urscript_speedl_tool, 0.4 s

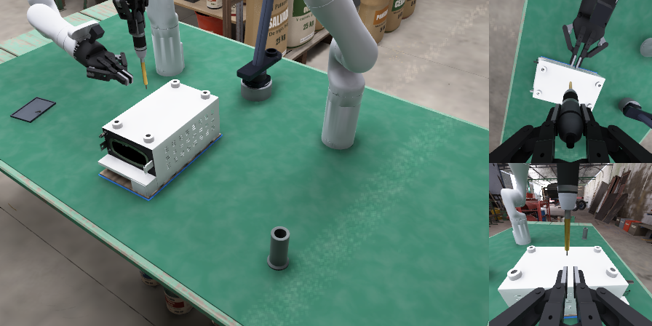R -312 629 1076, 78 23 -58, -59 -3 -81, 8. L -248 459 1037, 0 100 0, 28 0 96, 29. Camera 826, 0 65 76, 100 -1 0

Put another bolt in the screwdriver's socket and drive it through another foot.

speedl(in_tool([-0.068, 0.031, -0.191, 0.06, -0.70, -0.30]), a=5) # right
rq_move(228) # right
speedl(in_tool([-0.149, 0.099, 0.016, 0.00, 0.00, 0.00]), a=5) # left
rq_move(255) # left
